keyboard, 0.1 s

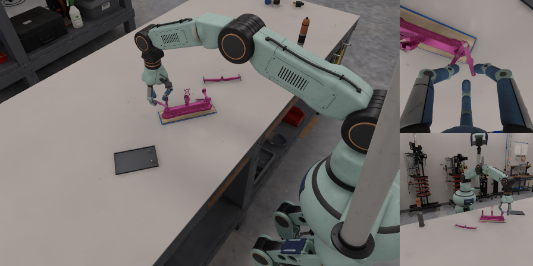R -168 750 897, 0 100 0, -99 0 -15, 32, tips 0 -24 147, 21 12 146, -20 12 146. Base. Camera 836, 0 73 69, 100 1 0

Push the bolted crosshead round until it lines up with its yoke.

> x15
